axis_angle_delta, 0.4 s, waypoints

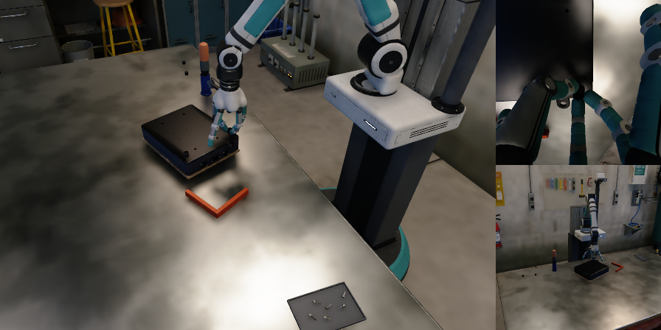R 493 -136 90, 0 0 -100, -77 64 0, 12, tips 0 -13 146, 97 -32 140, 9 11 146, -9 11 146, -97 -32 141. Base. Camera 869 767 773, -34 -68 -65, -91 42 2

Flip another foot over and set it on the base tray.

position: 0.0 -0.3 -1.2; gripper: 0.0; thumb: 0.0 0.3 -0.2; index: 0.1 0.0 0.0; middle: -0.2 -0.2 -0.1; ring: 0.2 -0.2 -0.1; little: -0.1 0.0 0.0
base: 0.0 0.0 0.0
